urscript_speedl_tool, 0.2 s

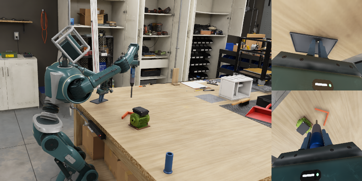R 2 445 1934, 0 100 0, -16 0 99, 35. L -275 777 2299, -20 97 15, -62 -1 -78, 12. Base. Camera 795, 2 28 96, 100 -6 0

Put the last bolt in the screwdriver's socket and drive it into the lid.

speedl(in_tool([0.000, 0.000, 0.000, 0.00, 0.00, 0.00]), a=5) # right
rq_move(255) # right
speedl(in_tool([-0.047, 0.003, -0.007, 0.00, 0.00, 0.00]), a=5) # left
rq_move(234) # left
set_base([0.000, 0.000, 0.00])
